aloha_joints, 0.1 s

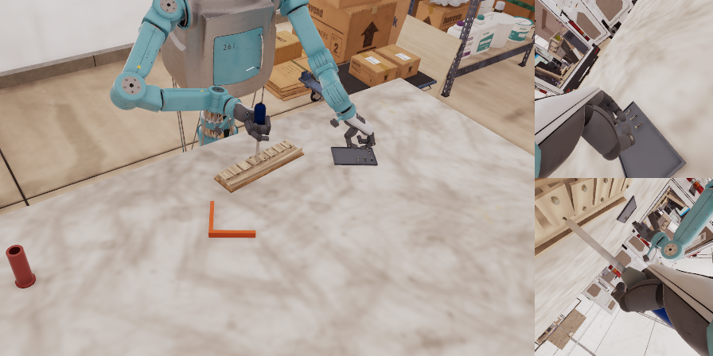R joints 62 50 -94 126 -42 -63 12, 532 -157 166, 94 -33 -5, 33 94 -1, 0, tips 37 63 103, 19 34 73, 5 33 72. L joints 54 7 -40 71 -6 -100 81, 615 182 43, 0 0 -100, -60 -80 0, 0, tips 18 -36 106, 18 -58 108, 6 -44 74. Torso joints 259. Base. Camera 1548 -922 1060, -61 47 -64, 57 82 6
[0.946, 0.118, -0.702, 1.246, -0.098, -1.743, 1.411, 0.00, 0.018, -0.036, 0.106, 0.018, -0.058, 0.108, 0.006, -0.044, 0.074, 1.075, 0.876, -1.633, 2.199, -0.741, -1.099, 0.212, 0.00, 0.037, 0.063, 0.103, 0.019, 0.034, 0.073, 0.005, 0.033, 0.072, 0.259, 0.000, 0.000, 0.000]

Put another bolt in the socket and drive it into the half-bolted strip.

[0.946, 0.119, -0.702, 1.250, -0.098, -1.745, 1.411, 0.00, 0.018, -0.036, 0.106, 0.018, -0.058, 0.108, 0.006, -0.044, 0.074, 1.100, 0.876, -1.657, 2.205, -0.738, -1.112, 0.225, 0.00, 0.035, 0.066, 0.102, 0.022, 0.047, 0.057, 0.006, 0.044, 0.058, 0.258, 0.000, 0.000, 0.000]
